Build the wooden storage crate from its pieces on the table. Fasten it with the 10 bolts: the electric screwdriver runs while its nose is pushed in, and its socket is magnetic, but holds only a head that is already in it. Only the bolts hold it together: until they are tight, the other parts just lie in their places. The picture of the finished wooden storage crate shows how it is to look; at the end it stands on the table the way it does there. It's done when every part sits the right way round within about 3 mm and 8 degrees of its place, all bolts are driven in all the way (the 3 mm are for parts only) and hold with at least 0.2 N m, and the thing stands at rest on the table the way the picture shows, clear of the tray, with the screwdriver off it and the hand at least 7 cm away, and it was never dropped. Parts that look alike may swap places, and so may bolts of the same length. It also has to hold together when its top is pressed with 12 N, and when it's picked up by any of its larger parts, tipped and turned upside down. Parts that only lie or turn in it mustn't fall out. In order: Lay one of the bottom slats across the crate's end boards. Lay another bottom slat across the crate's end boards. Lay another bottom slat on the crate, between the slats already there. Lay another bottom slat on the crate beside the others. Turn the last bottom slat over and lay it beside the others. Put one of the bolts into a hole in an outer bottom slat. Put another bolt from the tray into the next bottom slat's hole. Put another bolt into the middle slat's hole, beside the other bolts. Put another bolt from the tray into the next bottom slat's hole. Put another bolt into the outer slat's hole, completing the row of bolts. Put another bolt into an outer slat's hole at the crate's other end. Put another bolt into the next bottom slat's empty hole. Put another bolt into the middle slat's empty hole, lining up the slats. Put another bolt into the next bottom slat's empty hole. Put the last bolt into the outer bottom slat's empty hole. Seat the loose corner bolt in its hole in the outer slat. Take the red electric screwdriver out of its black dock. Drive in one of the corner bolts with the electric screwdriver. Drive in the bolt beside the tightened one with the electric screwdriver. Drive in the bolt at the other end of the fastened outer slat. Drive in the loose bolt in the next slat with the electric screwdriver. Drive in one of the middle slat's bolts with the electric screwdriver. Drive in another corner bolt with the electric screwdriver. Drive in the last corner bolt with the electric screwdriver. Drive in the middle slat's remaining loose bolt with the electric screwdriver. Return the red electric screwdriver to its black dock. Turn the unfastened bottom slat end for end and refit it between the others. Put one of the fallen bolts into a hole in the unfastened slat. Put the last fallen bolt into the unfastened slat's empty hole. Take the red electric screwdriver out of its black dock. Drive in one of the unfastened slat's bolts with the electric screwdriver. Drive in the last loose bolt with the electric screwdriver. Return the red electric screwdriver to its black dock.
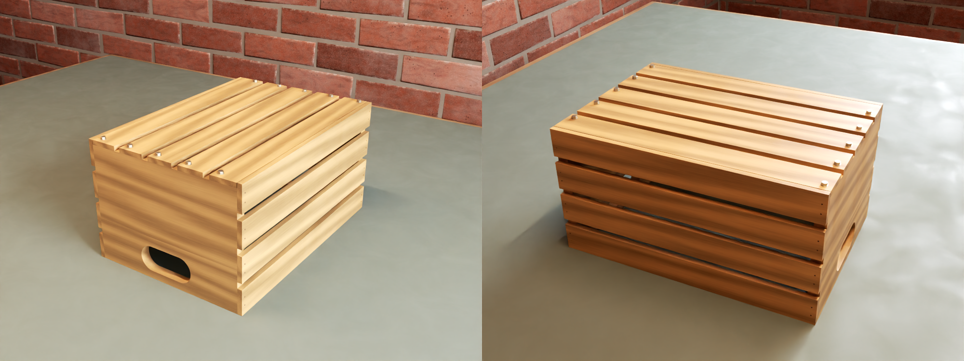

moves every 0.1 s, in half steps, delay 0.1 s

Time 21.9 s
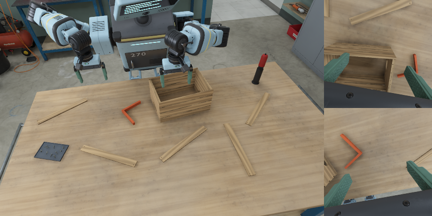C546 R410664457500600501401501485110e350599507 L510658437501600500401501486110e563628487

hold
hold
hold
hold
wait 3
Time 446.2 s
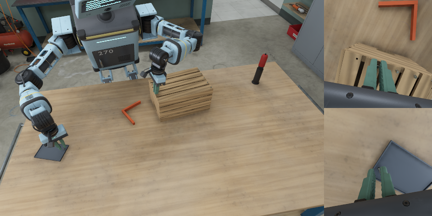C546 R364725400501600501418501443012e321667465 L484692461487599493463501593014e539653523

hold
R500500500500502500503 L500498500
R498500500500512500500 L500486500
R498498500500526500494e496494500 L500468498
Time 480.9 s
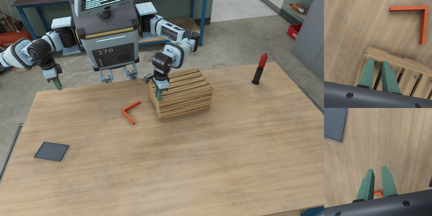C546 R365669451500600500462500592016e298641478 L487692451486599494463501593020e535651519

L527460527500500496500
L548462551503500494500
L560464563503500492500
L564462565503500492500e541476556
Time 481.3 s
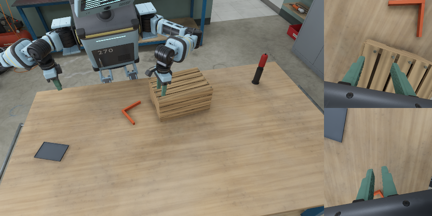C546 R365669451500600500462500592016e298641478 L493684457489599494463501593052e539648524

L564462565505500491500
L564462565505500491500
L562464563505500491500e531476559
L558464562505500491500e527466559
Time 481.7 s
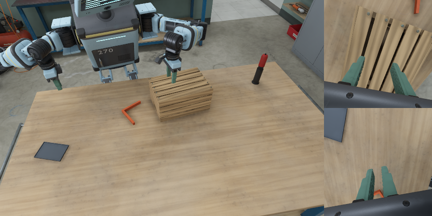C546 R365669451500600500462500592016e298641478 L507676471495600496463502593052e548643536

L544470549503500494500
L530478533504500496500
L516492516
hold
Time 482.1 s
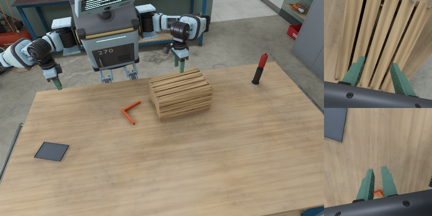C546 R365669451500600500462500592016e298641478 L517670482500600499463501593052e552639547

hold
hold
hold
R500502500 L500502498
R500504500e496490504 Le500490504
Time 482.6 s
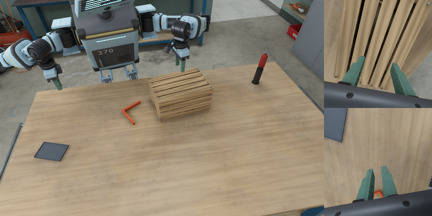C546 R365669451500600500462500592016e298641478 L518669483500600500463501593052e552639547

Re495482507 L500502500e501482508
Re495478509 Le501478510
Re495476509 Le499478508
R500500500e495472509 Le499474508
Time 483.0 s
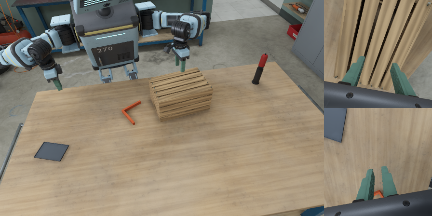C546 R365669451500600500462500592016e297638479 L518669483500600500463501593052e552636548

R500502500e497476508 L500504500e499476508
R500498500 L500498502
Re499482506 Le499484506
hold
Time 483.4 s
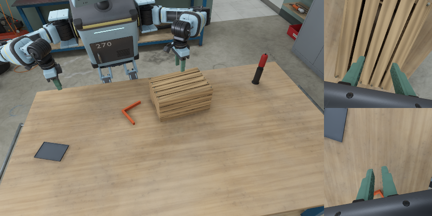C546 R365669451500600500462500592016e296633481 L518670483500600500463500593052e552630550

hold
hold
hold
hold
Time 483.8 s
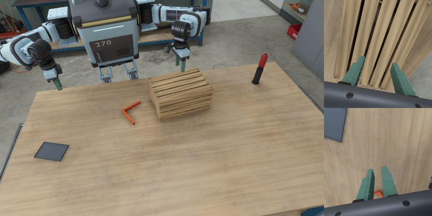C546 R365669451500600500462500592016e296632481 L518669483500600500463501593052e552630550

hold
B500502500
B501506500
L502500500 B502511500
B502516500
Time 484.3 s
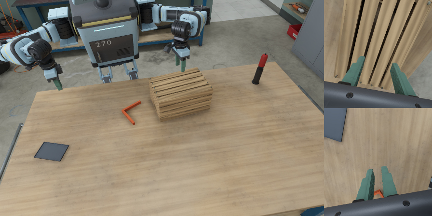C546 R365669451500600500462500592016e297632482 L519669483501600500463501593052e553630550

B503520500
B503524500
B504528500
B505531500
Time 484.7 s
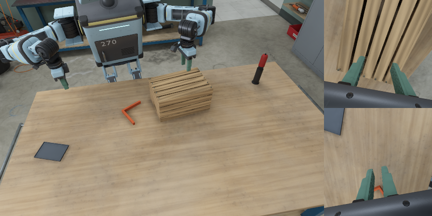C546 R374669453500600500462500592016e306632483 L527669484501600500463501593052e561630552

B505533500
B505535500
B505536500
B505536500
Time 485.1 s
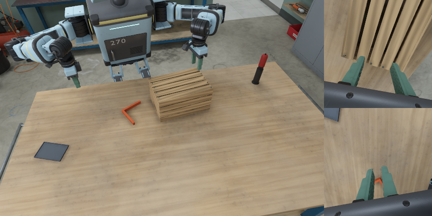C546 R389669455500600500462500592016e320632485 L542669486500600500463501593052e576630554

B505535500
B505534500
B504532500
B504530500
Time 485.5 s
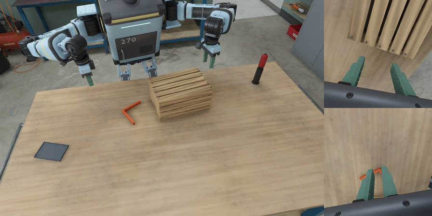C546 R403669457500600500462500592016e336632488 L556669489500600500463501593052e592630556

B504526500
B503522500
B502518500
B502514500
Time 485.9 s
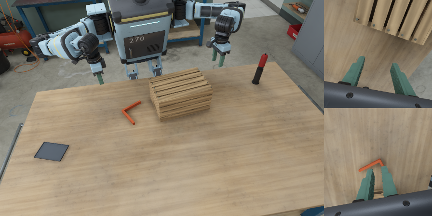C546 R417669459500600500462500592016e348632489 L570669491500600500463501593052e604630558

B502509500
hold
hold
hold
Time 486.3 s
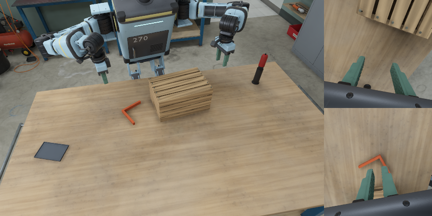C546 R421669460500600500462500592016e352632490 L574669491500600499463501593052e608630559

hold
hold
hold
hold
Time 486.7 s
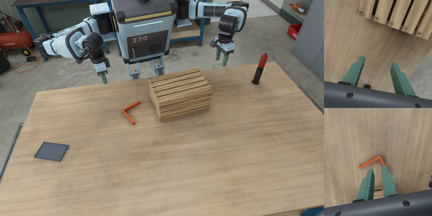C546 R420669460500600500462500592016e352632490 L574669491500600500463501593052e608630559

hold
hold
hold
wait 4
R508502499500496500500 L495504493500502500500
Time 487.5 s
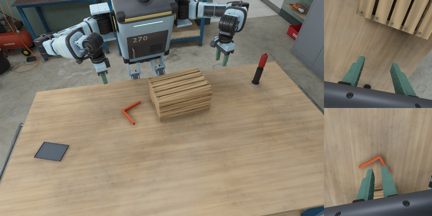C546 R421669460500600500462500592016e352632490 L574669491500600500463501593052e608630559

R524504499500490500500 L486512480500506500500
R546508499500482500500 L475524461500512500500
R570512498500472500500 L463536440500516500500
R588514498500466500500 L455542429500520500500
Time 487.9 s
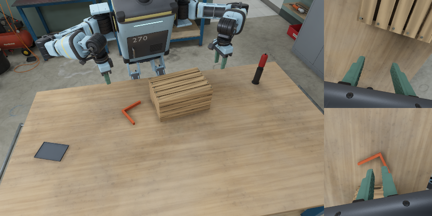C546 R426670460500600500455500589016e356632486 L571672487500600500467500595052e606631554

R596514497500464500500 L451544423498522500500
R600514496500462500484e585500454 L456542431498520500464
R600514496500460500500 L466540450498514500500
R600514496498460498500 L478536468498510500500
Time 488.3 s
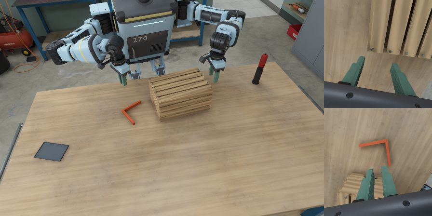C546 R447673459500600501432499574012e373633475 L561681471500600500482500598048e597634538

R598516499500460498500 L492532485
R598514499500460500500 L498520496
R600514498500462500500 L500510500
R600514498498462498500e593498489
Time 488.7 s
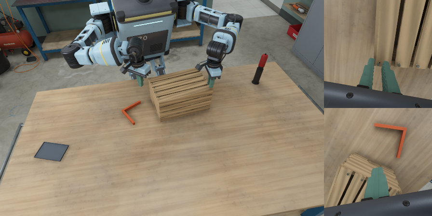C546 R469676458500600501413500549000e394635469 L558688467500600499487501599016e594637535

R598516497498460498500
R598514497500460500500
R598516497500460500500
R598516497500462498500
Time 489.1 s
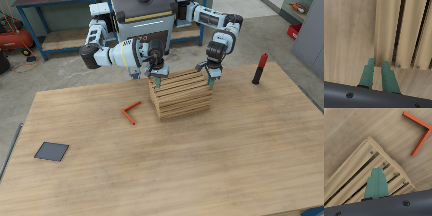C546 R492680458500600501402499521000e416635468 L558688467500600499487501599016e594638535

R596514497500462498500
R584516496498466498500e583496524
R562520497498476498500
R538522498498486498500
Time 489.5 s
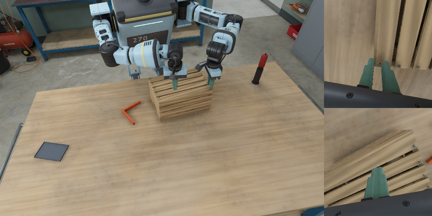C546 R513683457500600501400500492000e437635472 L558688467500600499487501599016e594638535

R516524498500492500500
R504518498
R502510498
R500502500
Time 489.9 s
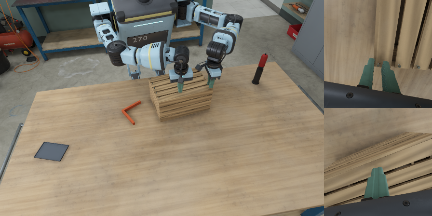C546 R518688457500600501401500485000e443637475 L558688467500600499487501599016e594638535

hold
hold
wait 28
R500502500
R502512502
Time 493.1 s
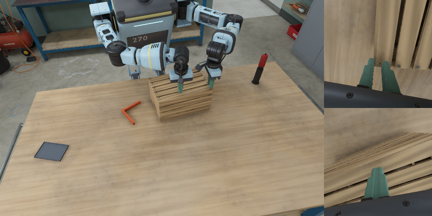C546 R518688457500600501401500485000e442638475 L558688467500600499487501599016e594638535

R504522504
R502520504
R500510500
R500504500
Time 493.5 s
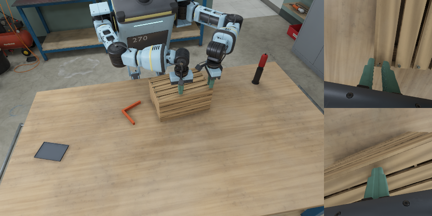C546 R519692458500600501401500485000e443640475 L558688467500600499487501599016e594638535

hold
hold
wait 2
R500504500
R500508500
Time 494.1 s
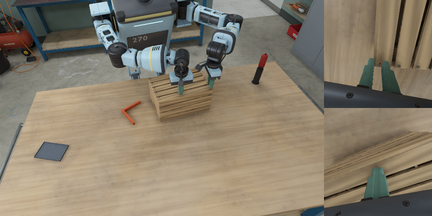C546 R519692458500600501401500485000e443640475 L558688467500600499487501599016e594638535

R500512500
R500514498
R500516498500500500500
hold
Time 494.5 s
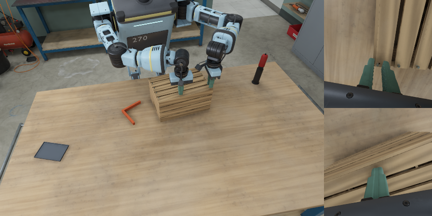C546 R519692458500600501401500485000e443640475 L558688467500600499487501599016e594638535

R500514500
hold
hold
hold
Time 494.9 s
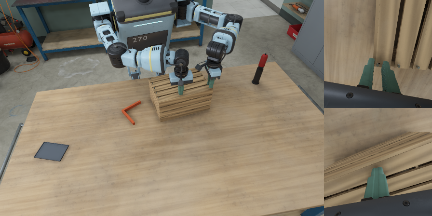C546 R519692458501600500401501485000e442640475 L558688467500600499487501599016e594638535

hold
hold
hold
hold
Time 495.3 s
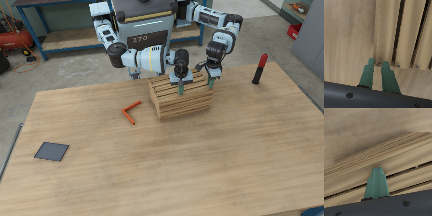C546 R519693458501600500401501485000e443640475 L558688467500600499487501599016e594638535

hold
L504508500
L506518503
L506520503
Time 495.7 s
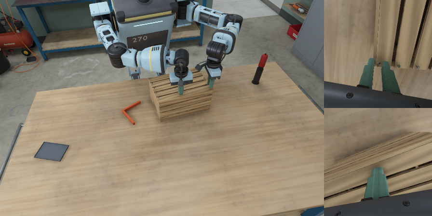C546 R519693458501600500401501485000e443640475 L558689467500600499487501599016e594638535

L502512502
L500508500
hold
L502504498
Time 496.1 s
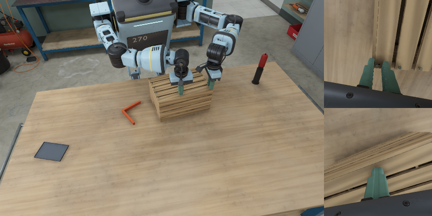C546 R519693458501600500401501485000e443640475 L559692468500600499487501599016e595639536

R500514498 L502502498500500500484
hold
hold
hold
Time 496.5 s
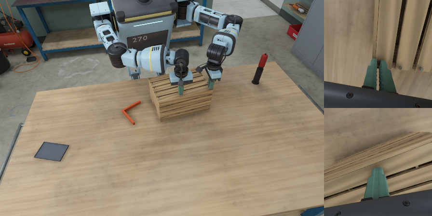C546 R519693458501600500401501485000e443640475 L559692467500600499487501599006e595639536

hold
hold
hold
hold
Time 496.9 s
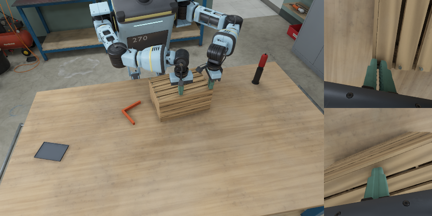C546 R519693458501600500401501485000e443640475 L559692467500600500486500599006e595639535

R498516498
L502502498500500500500
R498514500
L502500498
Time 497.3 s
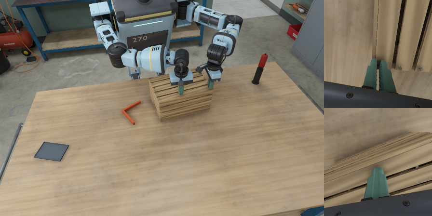C546 R519693458501600500401501485000e443640475 L559692468500600500487501599007e595639536

L502498498
R498516498
L500496498
R498514498 L500494498
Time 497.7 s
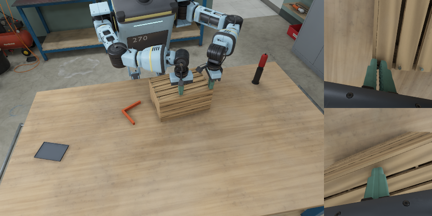C546 R519693458501600500401501485000e443640475 L559692468500600499487501599006e595640536

L500492498
L500492498
L500492498
L500492498
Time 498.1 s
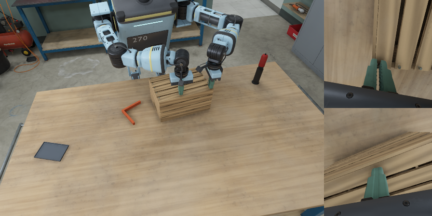C546 R519693458501600500401501485000e443640475 L559691468500600499487501599006e595639535

L500492498
R498516500 L500490498
L500492500
L500496498
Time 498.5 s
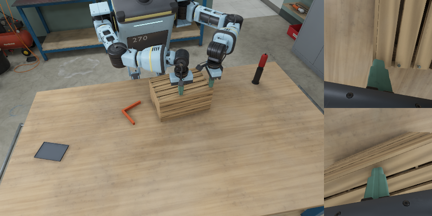C546 R519693458501600500401501485000e443640475 L559689467500600499487501599000e595638536

L502502498
hold
hold
hold
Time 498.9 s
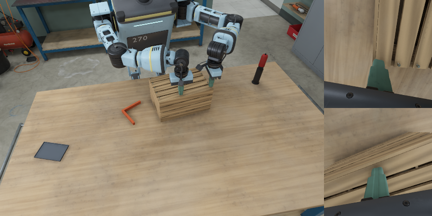C546 R519693458501600500401501485000e443640475 L559689467500600499487501599000e595638536

hold
hold
hold
hold
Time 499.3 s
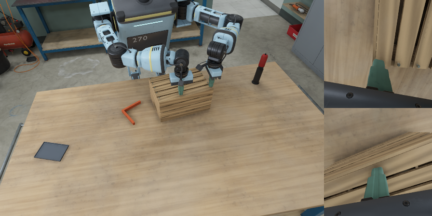C546 R519693458501600500401501485000e443640475 L559689467500600499487501599000e595638536

hold
hold
hold
hold
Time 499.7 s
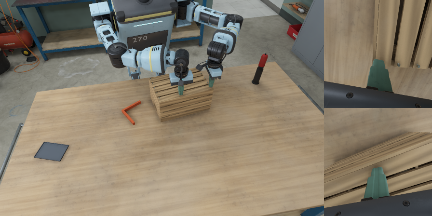C546 R519693458501600500401501485000e443640475 L559689467500600499487501599000e595638536

hold
hold
hold
hold
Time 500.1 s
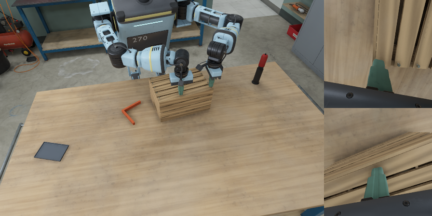C546 R519693458501600500401501485000e443640475 L559689467500600499487501599000e595638536

hold
hold
hold
hold
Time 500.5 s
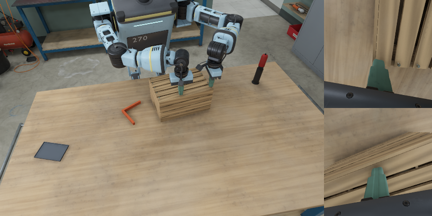C546 R519693458501600500401501485000e443640475 L559689467500600499487501599000e595638536

hold
hold
hold
hold
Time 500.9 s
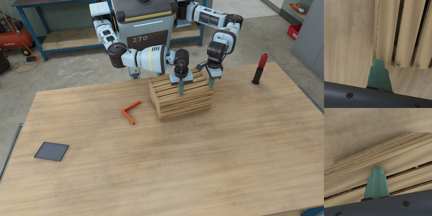C546 R519693458501600500401501485000e443640475 L559689467500600499487501599000e595638536

hold
hold
hold
hold
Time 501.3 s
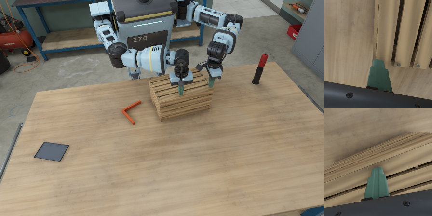C546 R519693458501600500401501485000e443640475 L559689467500600499487501599000e595638536

hold
hold
hold
hold
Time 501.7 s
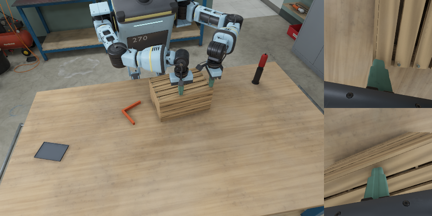C546 R519693458501600500401501485000e443640475 L559689467500600499487501599000e595638536

hold
L500502498500500500516
hold
hold
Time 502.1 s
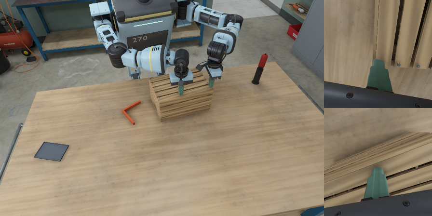C546 R519693458501600500401501485000e443640475 L559689467500600499487501599001e595638536

L500500500
hold
hold
hold
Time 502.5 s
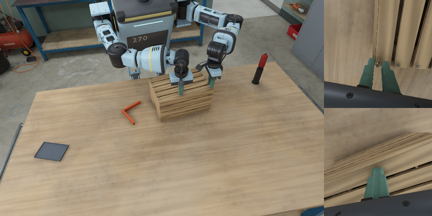C546 R519693458501600500401501485000e443640475 L559689468500600499487501599016e595638536

hold
hold
hold
hold
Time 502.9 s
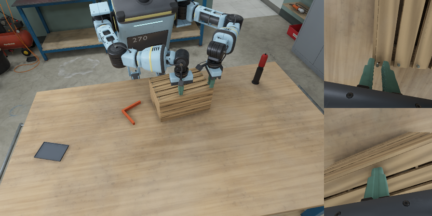C546 R519693458501600500401501485000e443640475 L559689468500600499487501599016e595638536

hold
hold
hold
hold
